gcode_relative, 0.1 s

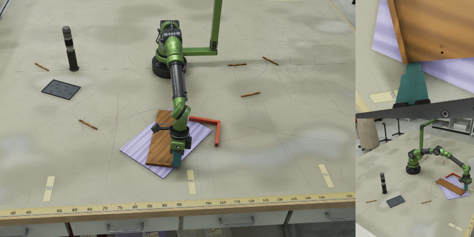R 620 -8 22, 19 -5 -98, -96 18 -19, 0. Camera 1506 -97 1079, -73 7 -68, 8 100 2

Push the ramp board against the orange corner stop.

G4 P0
